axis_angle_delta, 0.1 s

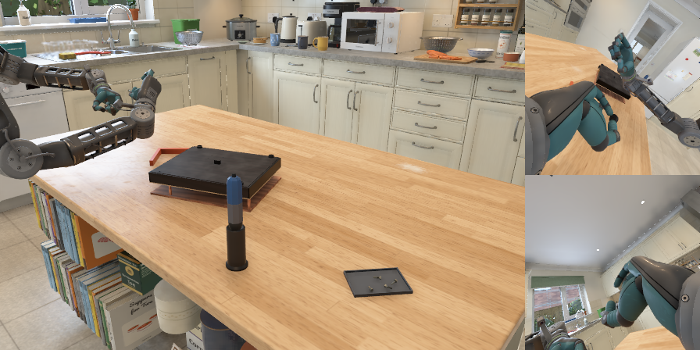R 523 -41 258, 0 100 -1, 71 1 71, 18, tips 17 24 106, 17 70 108, 7 43 74, -10 40 66. L 412 41 161, -61 -69 -40, -76 65 3, 4, tips 17 -34 106, 18 -61 108, 6 -44 64, -10 -42 57. Base. Camera 74 -1481 521, 51 77 -38, 84 -55 -1

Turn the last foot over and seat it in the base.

right position: 0.0 1.7 0.0; rotation: 0.87 0.46 -0.19 0.4; gripper: 1.8; thumb: 0.0 0.1 0.0; index: -0.1 0.0 0.0; middle: 0.0 0.0 -0.1; ring: 0.0 0.0 0.0
left position: 1.7 -0.7 1.3; rotation: -0.07 0.71 0.70 10.0; gripper: 0.0; thumb: 0.1 -0.3 -0.1; index: 0.1 0.4 -0.2; middle: 0.0 0.0 0.0; ring: 0.0 0.0 0.1
